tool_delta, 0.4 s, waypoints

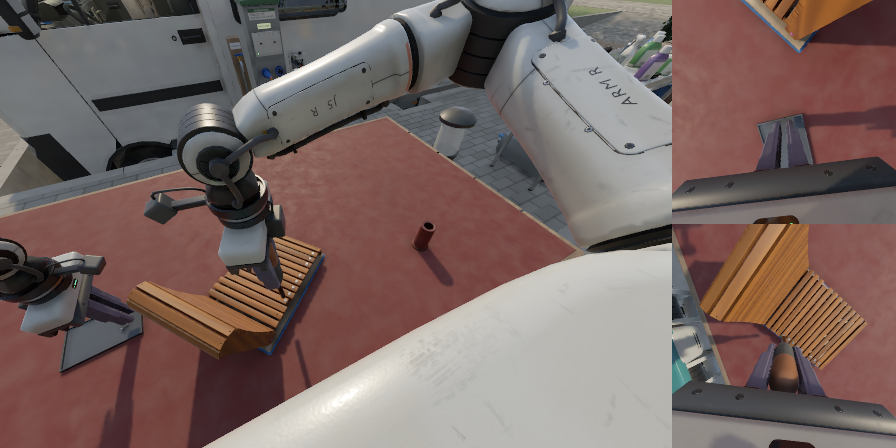R -118 379 201, 0 100 0, -13 0 99, 33. L -466 512 167, 0 100 5, 42 4 -91, 10. Base. Head -25 50. Camera 553, 0 77 64, 100 0 0

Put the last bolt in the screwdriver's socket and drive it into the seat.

R500500499500500500467 L499499502500500464500 B500500500
